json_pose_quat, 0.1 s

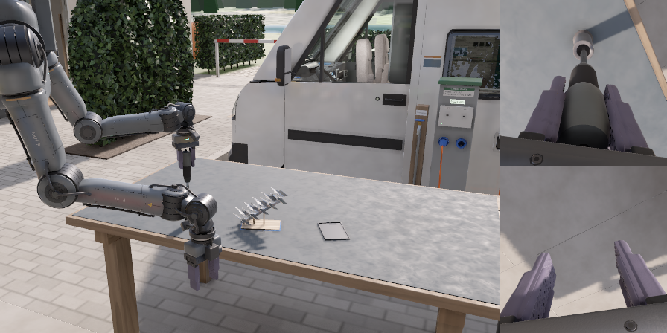R 436 -351 130, 0 0 -100, 88 48 0, 60. L 529 284 260, 0 0 -100, -100 -8 0, 37. Base. Camera 190 -1451 820, 31 90 -31, 94 -33 -1
{"right": {"position": [0.436, -0.351, 0.130], "rotation": [0.001, -0.508, -0.861, 0.001], "gripper": 0.060}, "left": {"position": [0.529, 0.284, 0.260], "rotation": [0.002, 0.735, -0.678, -0.002], "gripper": 0.037}, "base": [0.000, 0.000, 0.000]}

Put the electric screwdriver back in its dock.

{"right": {"position": [0.436, -0.350, 0.130]}, "left": {"position": [0.529, 0.285, 0.258], "gripper": 0.000}}
